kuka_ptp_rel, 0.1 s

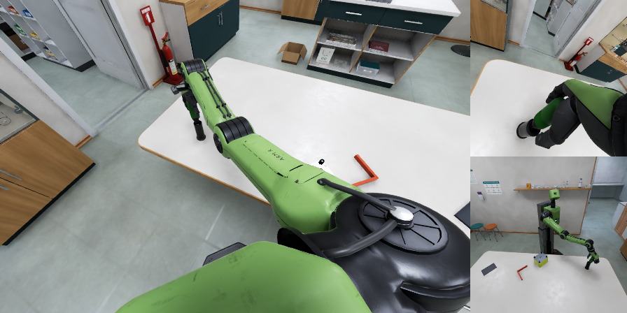R joints 61 -6 41 -75 -7, 731 -78 924, -15 -4 -99, 97 21 -16, 66, tips 15 6 124, 24 87 125, 6 87 125, -10 40 66. Torso joints 691. Base. Head -22 56. Camera 116 -27 1435, 52 -21 -83, -38 -93 0

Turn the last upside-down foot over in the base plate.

PTP_REL {A1 1.97, A2 -0.03, A3 -1.16, A4 -0.80, A5 0.19}
GRIP(66.1)
